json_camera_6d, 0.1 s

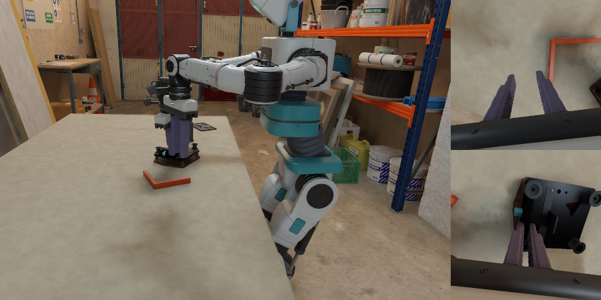R -203 5 1303, 3 90 44, 42 -41 81, 8. L -140 4 1033, -4 95 32, -59 -28 76, 40. Base. Camera 491, 4 -95 -32
{"right": {"position": [-0.203, 0.005, 1.303], "rotation": [-0.905, -0.167, 0.391, 0.425, -0.413, 0.806], "gripper": 0.008}, "left": {"position": [-0.140, 0.004, 1.033], "rotation": [-0.808, 0.160, -0.567, -0.588, -0.281, 0.758], "gripper": 0.040}, "base": [0.000, 0.000, 0.000]}

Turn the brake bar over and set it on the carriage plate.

{"right": {"position": [-0.200, 0.005, 1.306], "rotation": [-0.905, -0.161, 0.393, 0.425, -0.378, 0.822], "gripper": 0.000}, "left": {"position": [-0.140, 0.004, 1.033], "rotation": [-0.808, 0.160, -0.567, -0.588, -0.281, 0.758], "gripper": 0.040}, "base": [0.000, 0.000, 0.000]}
